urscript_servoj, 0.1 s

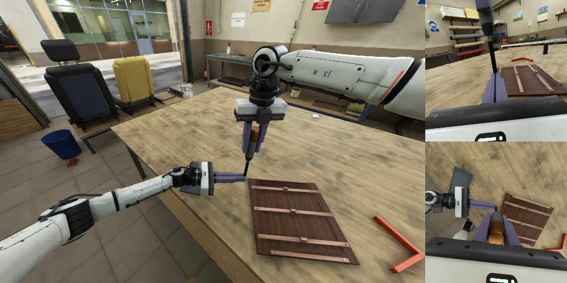R joints 107 10 -98 66 -73 92 41, 532 -38 1022, 0 0 -100, 25 -97 0, 30. L joints 40 31 -64 75 -26 38 -109, 528 -30 865, 25 -97 -7, -97 -25 0, 2. Torso joints 356. Base. Camera 154 17 1337, 77 15 -62, 20 -98 0
servoj([1.8601, 0.1711, -1.7171, 1.1599, -1.2755, 1.6019, 0.7199]) # right
rq_move(195) # right
servoj([0.6903, 0.5454, -1.1247, 1.3005, -0.4604, 0.6626, -1.9078]) # left
rq_move(252) # left
set_torso([0.356])
set_base([0.000, 0.000, 0.0000])

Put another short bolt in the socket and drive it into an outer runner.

servoj([1.8561, 0.1725, -1.7190, 1.1633, -1.2767, 1.5975, 0.7211]) # right
rq_move(254) # right
servoj([0.6574, 0.5197, -1.0863, 1.2665, -0.4365, 0.7040, -1.9568]) # left
rq_move(255) # left
set_base([0.000, 0.000, 0.0003])
